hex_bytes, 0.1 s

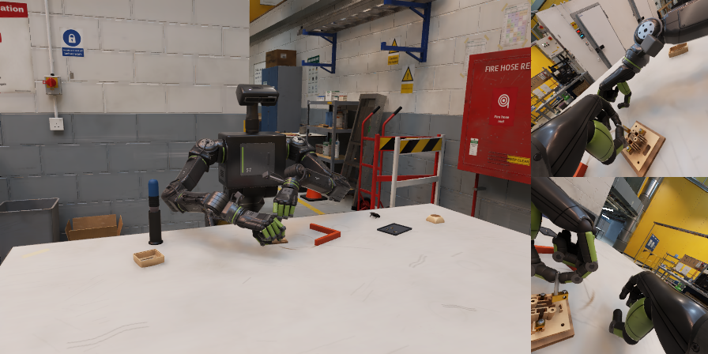R 37 436 1152, 50 86 -2, 79 -46 -41, 10, tips 17 30 107, 18 65 108, 6 44 74, -10 40 66, -21 39 60. L 42 411 1261, -18 95 -27, 22 31 93, 0, tips 18 -40 106, 19 -55 107, 7 -44 65, -10 -42 58, -22 -41 52. Base. Camera 468, 0 19 98, 100 -1 0

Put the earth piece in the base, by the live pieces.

800800800800800800E6B80080080080080080080080080080080080080080080080080C80D81781480CFFF800800800800800800800800800800800800800800800800800800
